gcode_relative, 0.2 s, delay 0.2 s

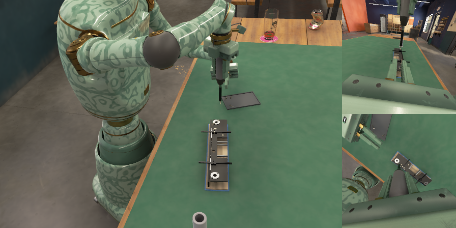R 473 -72 267, 0 0 -100, 86 -50 0, 33. L 467 47 134, 10 -99 -8, -99 -9 -12, 12. Base. Camera 616 -1026 856, -26 74 -62, 96 27 -9

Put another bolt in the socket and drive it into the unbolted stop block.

T1 G91 G1 X2.4 Y-44.7 Z-11.8 A0.0 B0.0 C0.0 S0.9
T2 G91 G1 X0.7 Y3.0 Z7.2 A5.0 B-18.3 C-3.6 S12.2
